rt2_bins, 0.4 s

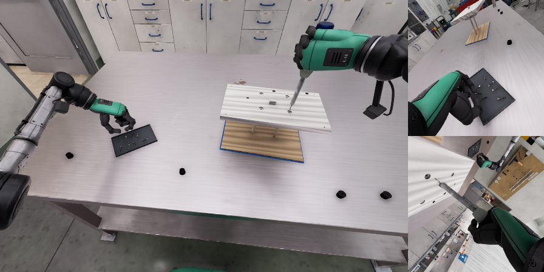R 623 -179 310, 99 8 -11, -10 98 -16, 0, tips 35 64 102, 20 38 67, 5 37 67, -9 33 63, -22 31 60. L 552 351 31, -16 -11 -98, -41 91 -3, 3, tips 18 -34 106, 18 -61 108, 6 -43 74, -10 -41 66, -21 -39 60. Base. Head 6 39. Camera 158 9 491, 66 9 -75, 11 -99 -2

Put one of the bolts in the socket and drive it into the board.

0 131 124 122 128 128 128 255 128 128 128 128 128 128 128 128 128 128 128 128 128 128 128 128 128 128 128 128 128 245 128 128 128 128 128 128 128 128 128 128 128 128 128 128 128 128 128 128 128 128
